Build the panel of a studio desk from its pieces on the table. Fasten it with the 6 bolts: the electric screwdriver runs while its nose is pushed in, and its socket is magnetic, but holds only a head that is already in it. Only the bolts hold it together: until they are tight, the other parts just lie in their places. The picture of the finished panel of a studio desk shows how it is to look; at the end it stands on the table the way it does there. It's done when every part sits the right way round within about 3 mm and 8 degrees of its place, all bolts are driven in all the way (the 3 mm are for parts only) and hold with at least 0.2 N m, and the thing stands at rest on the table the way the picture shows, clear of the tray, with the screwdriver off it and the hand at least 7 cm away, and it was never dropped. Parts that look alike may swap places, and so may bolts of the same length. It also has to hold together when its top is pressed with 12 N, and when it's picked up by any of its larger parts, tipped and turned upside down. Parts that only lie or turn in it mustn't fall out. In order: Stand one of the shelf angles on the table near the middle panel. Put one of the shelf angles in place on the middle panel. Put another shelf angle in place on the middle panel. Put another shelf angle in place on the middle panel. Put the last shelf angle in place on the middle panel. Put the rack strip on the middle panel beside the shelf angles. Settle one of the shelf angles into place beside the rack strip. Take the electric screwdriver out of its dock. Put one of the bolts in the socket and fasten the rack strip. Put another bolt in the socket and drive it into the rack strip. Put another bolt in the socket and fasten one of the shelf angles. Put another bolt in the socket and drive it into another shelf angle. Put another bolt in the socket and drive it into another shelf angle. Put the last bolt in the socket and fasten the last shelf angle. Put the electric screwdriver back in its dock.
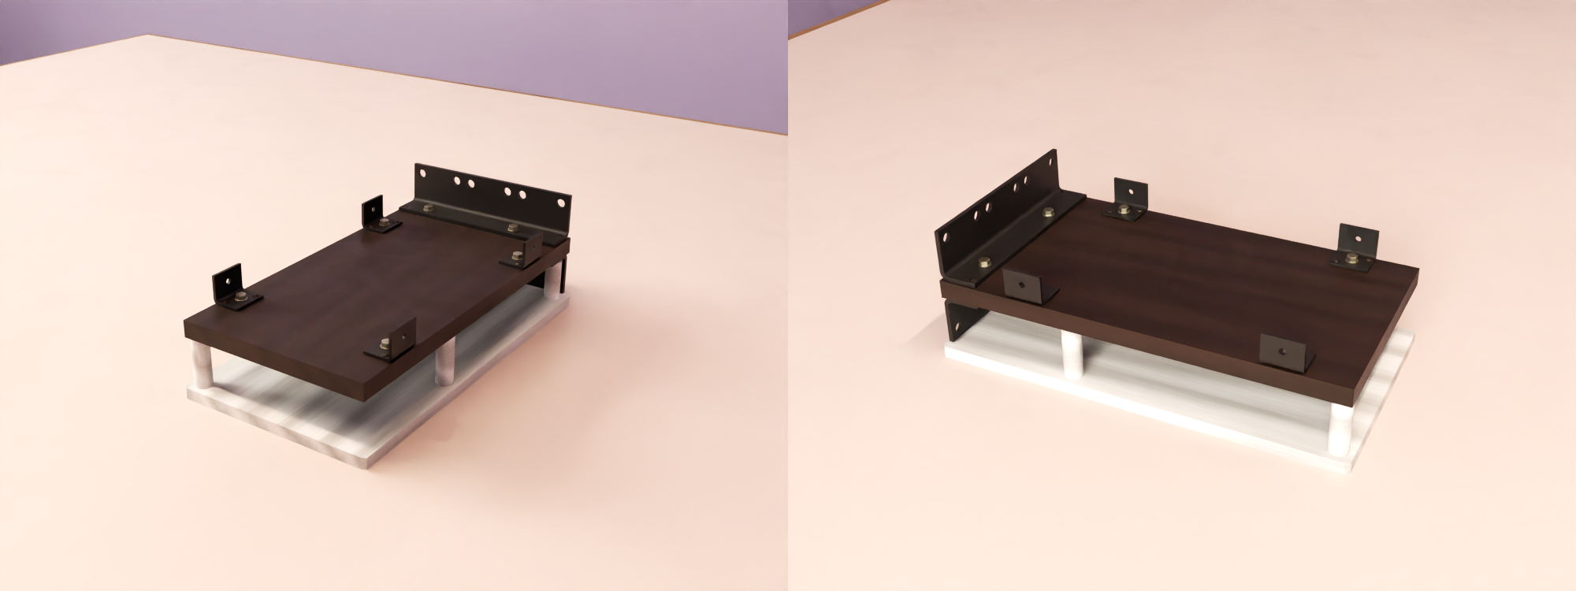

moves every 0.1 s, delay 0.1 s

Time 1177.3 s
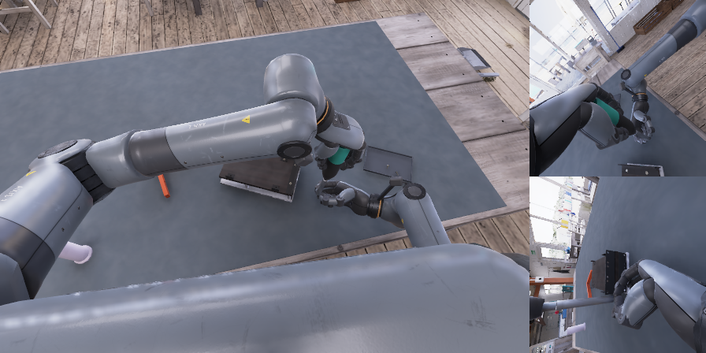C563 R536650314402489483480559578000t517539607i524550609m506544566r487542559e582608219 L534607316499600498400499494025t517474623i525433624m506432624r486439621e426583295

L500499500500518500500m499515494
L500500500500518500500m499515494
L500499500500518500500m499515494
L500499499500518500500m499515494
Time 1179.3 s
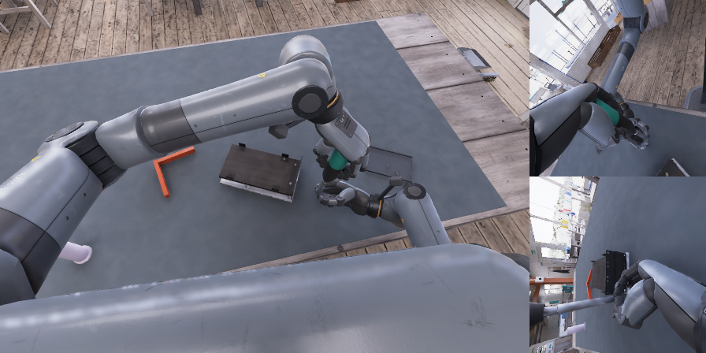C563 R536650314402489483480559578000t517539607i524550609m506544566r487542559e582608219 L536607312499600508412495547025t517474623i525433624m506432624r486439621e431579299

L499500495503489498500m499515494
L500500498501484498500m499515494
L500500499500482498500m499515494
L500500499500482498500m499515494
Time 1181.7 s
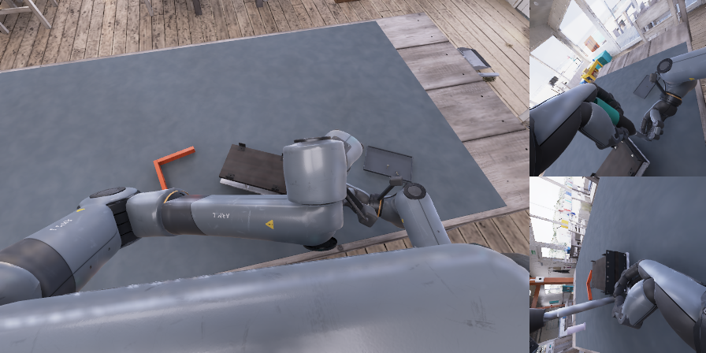C563 R536650314402489483480559578000t516540607i524550609m506544566r487542559e582608219 L533607309501600510438508422025t518474623i525433624m506432624r486439621e436600282

Lm499514494e504507492
Lm499514494
Lm499514494
L500500497502500500500m499514494
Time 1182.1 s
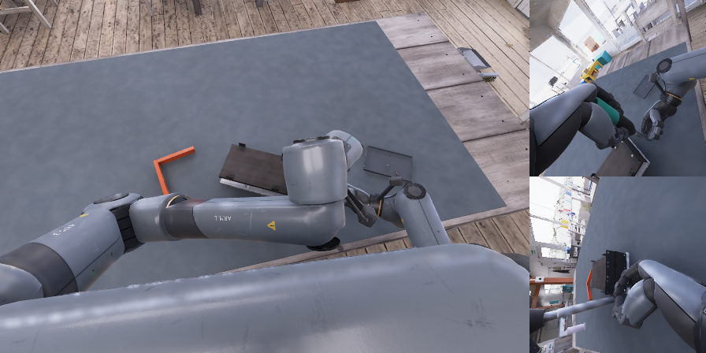C563 R536650314402489483480559578000t516540607i524550609m506544566r487542559e582608219 L533607310501600510438508422025t518474623i525433624m506432624r486439621e437602280

L500500494504500500500m499514494
L500500493505500500500m499514494
L500500493505500500500m499514494
L499500495503505500500m499514494
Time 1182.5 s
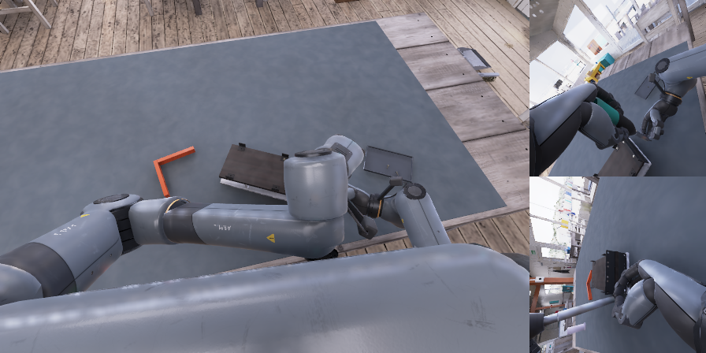C563 R536650314402489483480559578000t516540607i524550609m506544566r487542559e582608219 L534608307501599516438513423025t518474623i525433624m506432624r486439621e436602280

L500499498501513502500m499514494
L499499500500517503500m499514494
L499499501500518503500m499514494
L500499501500518503500m499514494
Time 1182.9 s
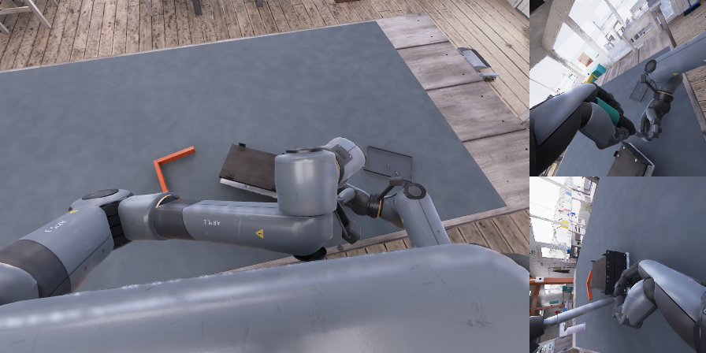C563 R536650314402489483480559578000t516540607i524550609m506544566r487542559e582608219 L534608307501599517421511439025t518474623i525433624m506432624r486439621e431599282

L500499500500518503500m499514494
L500499499501518503500m499514494
L500500499501518503500m499514494
L500499500500518503500m499514494
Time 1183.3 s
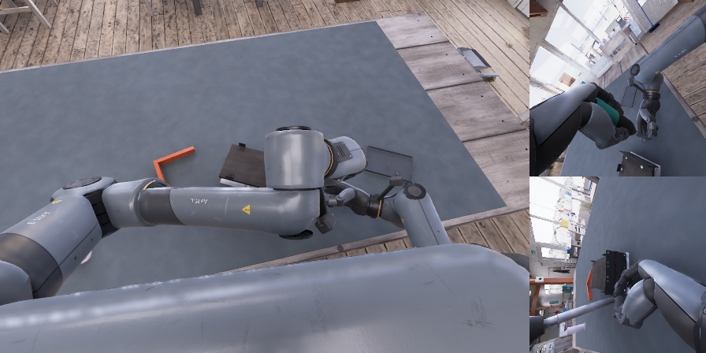C563 R536650314402489483480559578000t516540607i524550609m506544566r487542559e582608219 L534608307500598518407507463025t518474623i525433624m506432624r486439621e427594286

L499499500500518503500m499514494
L500499501500518503500m499514494
L500499500500518503500m499514494
L499500500500518503500m499514494
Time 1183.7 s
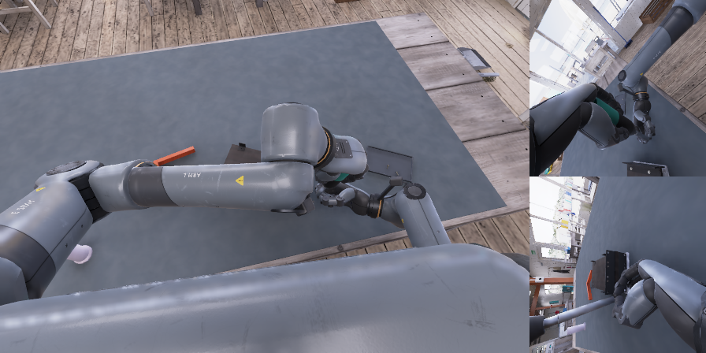C563 R536650314402489483480559578000t516540607i524550609m506544566r487542559e582608219 L534607308500598518401502490025t518474623i525433624m506432624r486439621e425588290

Ri500496497m500500499r500500499 L500499500500517503500m499514494
L500499500500517503500m499514494
Ri500495497 L500499501500518503500m499514494
L499499500500518503500m499514494
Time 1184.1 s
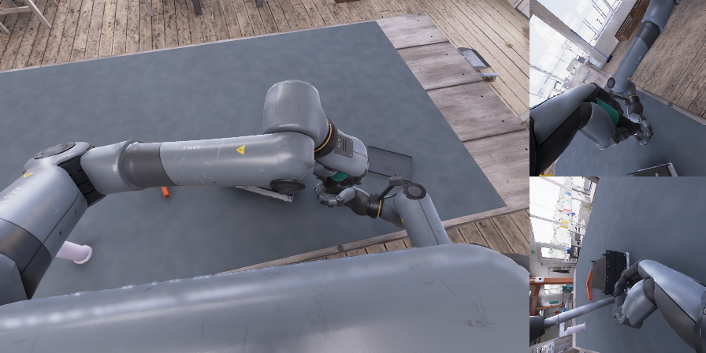C563 R536650314402489483480559578000t516540607i524550609m506544566r487542558e582608219 L535607308500598518401497517025t518474623i525433624m506432624r486439621e425582295

Rm500500501 L499500500500518503500m499514494
L500499500500518503500m499514494
L500499500500517503500m499514495
L500499500500512502500m499514494
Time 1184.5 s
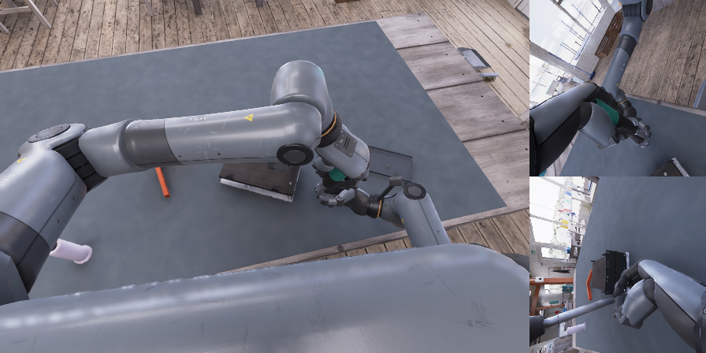C563 R536650314402489483480559578000t516540607i524550609m506544566r487542558e582608219 L535607308500598518410493543025t518474623i525433624m506432624r486439621e427577299

Lt505461483m499514494
Lm499515494
Lm499515494
Lm499515494e505514493
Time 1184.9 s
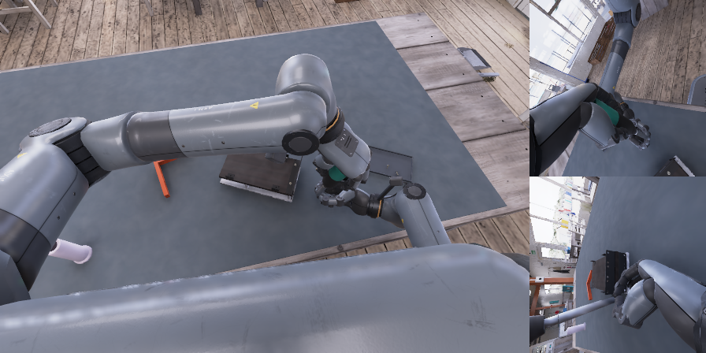C563 R536650314402489483480559578000t516540607i524550609m506544566r487542558e582608219 L535607308500598518412492546025t517473623i525433624m506432624r486439621e428576299

L500500500m499515494
Lm499515494
Lm499515494
Rm500500499 Lm499515494
Rt502502499i500496497r500500501 Lm499515494
Rt501502499i500497498m500500501 Lm499515494
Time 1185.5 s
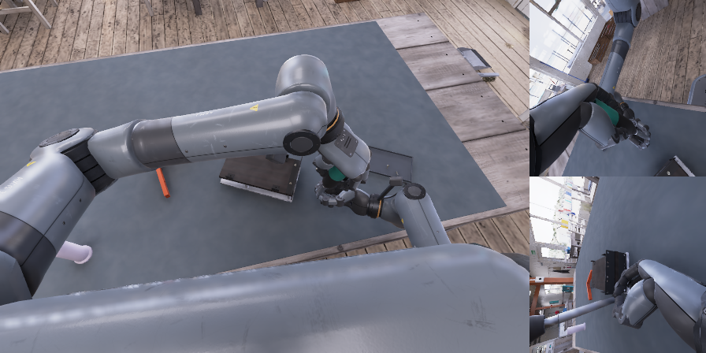C563 R536650314402489483480559578000t516540607i524550609m506544566r487542559e582608219 L535608308500598518412492546025t517473623i525433624m506432624r486439621e429580297

Rr500499502 Lm499515494
Rt501501499m500500503r500499502 Lm499515494
Ri500499499r500499502 Lm499515494
Rm500500502r500500502 Lm499515494
Rt501501500m500500502r500500502 L500497500m499515494
L500491499m499515494
L501487499m499515494
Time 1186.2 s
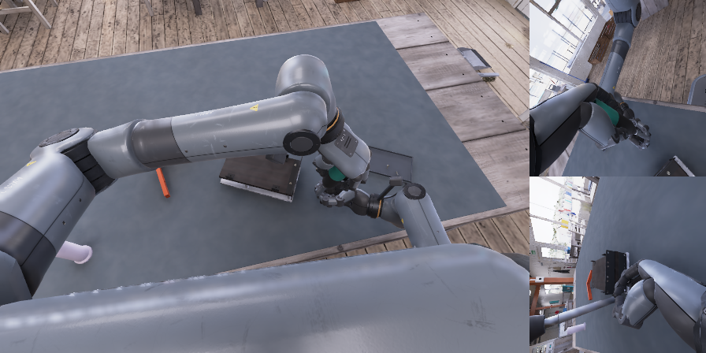C563 R536650314402489483480559578000t517540607i524550609m506544570r487541562e582608219 L535607308500598518412492546025t517474623i525433624m506432624r486439621e429580298

Ri500498499m500500501 L501488500m499515494
R500501499i500499499r500500501 L500492500t506461483m499515494
L500498500m499515494
Lm499515494
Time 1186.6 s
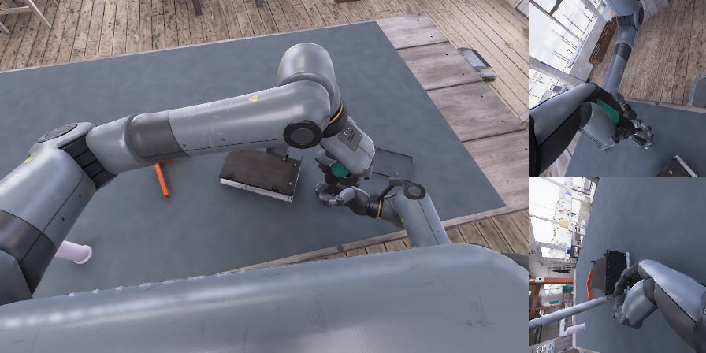C563 R536651314402489483480559578000t517540607i524550609m506544571r487541563e582608219 L535603308501598518412492546025t517473623i525433624m506432624r486439621e430578298

R500500500 L499501500m499515494
Lm499515494
Lm499515494
Lm499515494
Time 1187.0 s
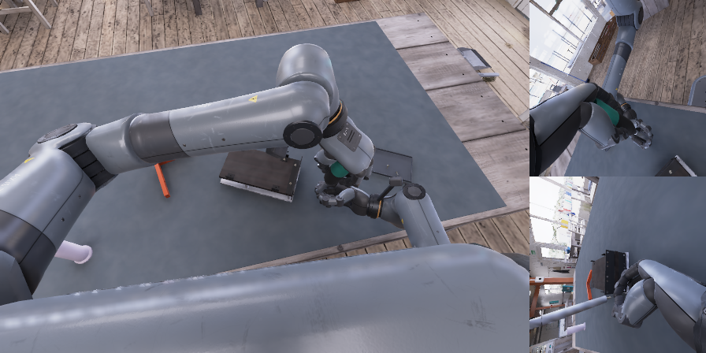C563 R536651314402489483480559578000t517540607i524550609m506544571r487541564e582608219 L535604308501598518412492546025t517473623i525433624m506432624r486439621e429579298

Lm499515494
Lm499515494
Rm500500501 Lm499515494
Lm499515494
Lm499515494
Lm499515494
Lm499515494
Lm499515494
Lm499515494
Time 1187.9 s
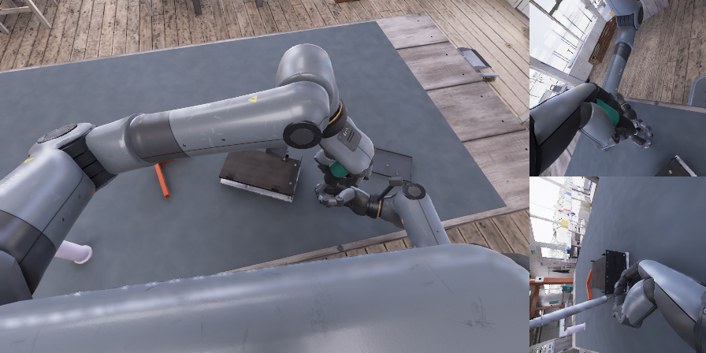C563 R536651314402489483480559578000t517540607i524550609m506544572r487541564e582608219 L535604308501598518412492546025t517473623i525433624m506432624r486439621e429579298

Lm499515494
Lm499515494
Lm499515494
Lm499515494
Lm499515494
Lm499515494
Lm499515494
Lm499515494
Lm499515494
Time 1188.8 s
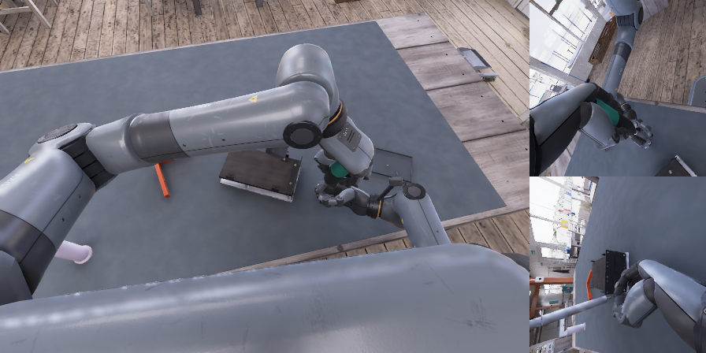C563 R536651314402489483480559578000t517540607i524550609m506544572r487541564e582608219 L535604308501598518412492546025t517473623i525433624m506432624r486439621e429579298

Lm499515494
Lm499515494
Lm499515494
Lm499515494
Lm499515494
Lm499515494
Lm499515494
Lm499515494
Lm499515494
Lm499515494
Lm499515494
Lm499515494
Lm499515494
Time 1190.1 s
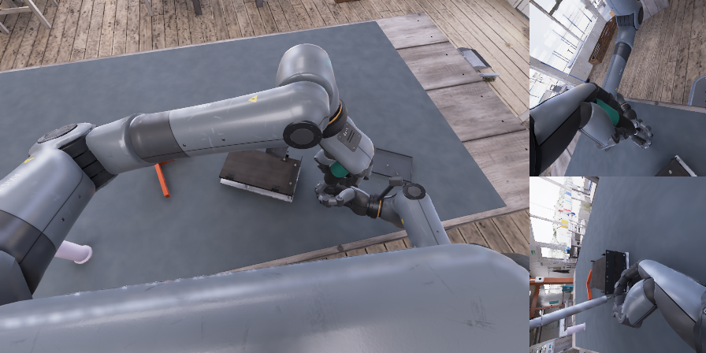C563 R536651314402489483480559578000t517540607i524550609m506544572r487541564e582608219 L535604308501598518412492546025t517473623i525433624m506432624r486439621e429579298

Lm499515494
Lm499515494
Lm499515494
Lm499515494
Lm499515494
Lm499515494
Li499523492m499515495
Lm499515495
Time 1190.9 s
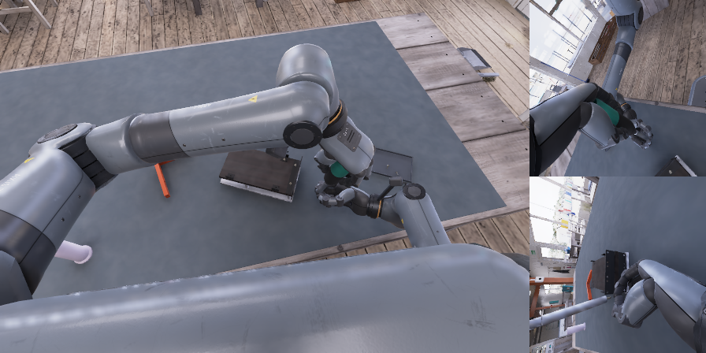C563 R536651314402489483480559578000t517540607i524550609m506544572r487541564e582608219 L535604308501598518412492546025t517473623i525433624m506432624r486439621e429579298

Lm499515494
Lm499516493
Lm499516493
Lm499516493
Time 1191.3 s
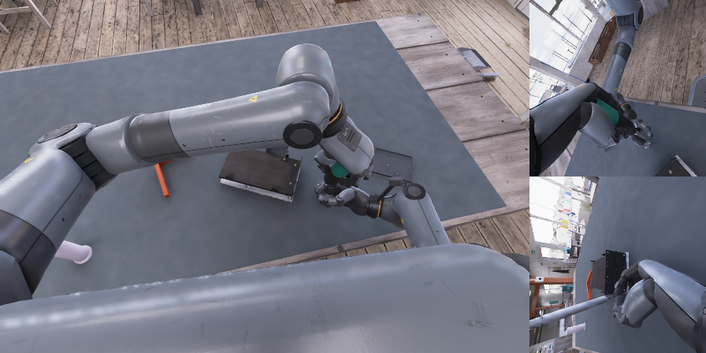C563 R536651314402489483480559578000t517540607i524550609m506544572r487541564e582608219 L535604308501598518412492546025t517473623i525432625m506431625r486439621e429579298

Lt506462483m499515494
Lm499515494
Lm499515494
Lm499515494
